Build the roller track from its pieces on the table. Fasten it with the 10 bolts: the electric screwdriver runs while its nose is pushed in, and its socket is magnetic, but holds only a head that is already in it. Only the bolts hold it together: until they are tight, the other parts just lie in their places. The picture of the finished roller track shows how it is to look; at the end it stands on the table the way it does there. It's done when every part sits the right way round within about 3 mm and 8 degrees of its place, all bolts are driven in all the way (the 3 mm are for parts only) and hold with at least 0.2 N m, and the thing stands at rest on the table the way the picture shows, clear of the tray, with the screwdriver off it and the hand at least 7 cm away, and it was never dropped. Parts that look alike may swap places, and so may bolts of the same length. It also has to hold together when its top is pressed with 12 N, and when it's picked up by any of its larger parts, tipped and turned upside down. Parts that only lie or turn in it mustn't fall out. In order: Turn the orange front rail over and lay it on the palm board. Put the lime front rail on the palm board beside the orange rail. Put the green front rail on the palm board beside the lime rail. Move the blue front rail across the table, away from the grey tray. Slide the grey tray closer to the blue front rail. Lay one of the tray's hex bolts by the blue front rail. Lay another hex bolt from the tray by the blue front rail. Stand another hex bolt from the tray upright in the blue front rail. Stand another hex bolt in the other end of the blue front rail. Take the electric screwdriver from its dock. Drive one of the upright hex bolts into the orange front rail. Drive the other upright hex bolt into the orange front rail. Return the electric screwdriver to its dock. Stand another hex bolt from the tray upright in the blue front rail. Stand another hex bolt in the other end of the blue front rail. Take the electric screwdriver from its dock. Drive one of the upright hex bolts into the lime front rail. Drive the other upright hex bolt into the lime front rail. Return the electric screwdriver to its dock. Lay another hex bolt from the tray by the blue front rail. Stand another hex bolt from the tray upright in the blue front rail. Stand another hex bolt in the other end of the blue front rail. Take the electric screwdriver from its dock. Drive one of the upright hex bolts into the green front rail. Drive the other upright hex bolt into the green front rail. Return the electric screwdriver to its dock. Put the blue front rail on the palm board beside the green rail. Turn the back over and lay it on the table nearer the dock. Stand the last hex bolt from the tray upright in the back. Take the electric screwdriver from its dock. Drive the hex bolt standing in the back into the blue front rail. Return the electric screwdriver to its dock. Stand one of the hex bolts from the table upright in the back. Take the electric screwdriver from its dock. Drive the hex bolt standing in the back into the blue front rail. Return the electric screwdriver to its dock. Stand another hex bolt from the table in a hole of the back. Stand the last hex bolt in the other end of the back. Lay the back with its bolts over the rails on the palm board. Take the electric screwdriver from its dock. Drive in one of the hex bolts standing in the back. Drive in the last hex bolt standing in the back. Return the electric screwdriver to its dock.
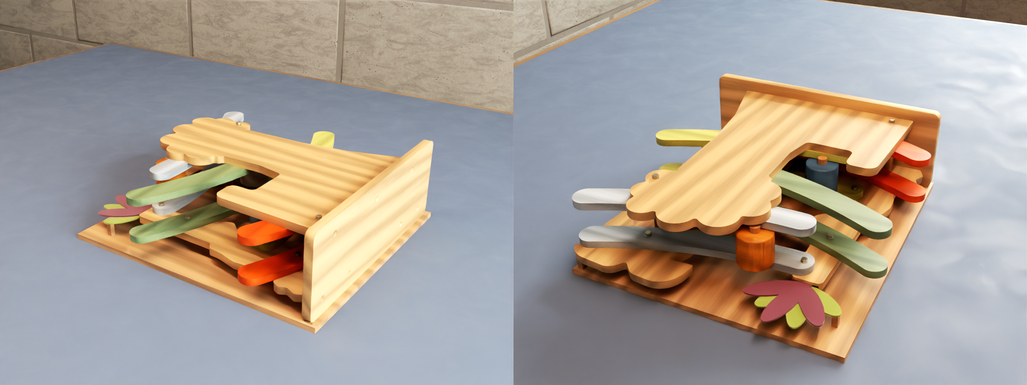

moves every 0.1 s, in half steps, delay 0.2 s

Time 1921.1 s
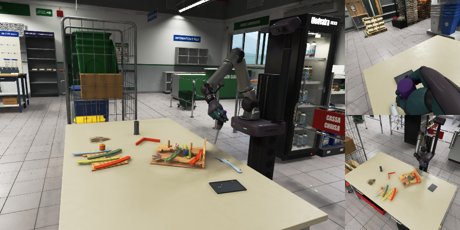C513 R579576568566570474459505409000t516542623i523555625m506556624r489544556l478542551e603488657

R576538421492472483500
R568544430492474483500
R560548441493476486500
R547550457493482488500
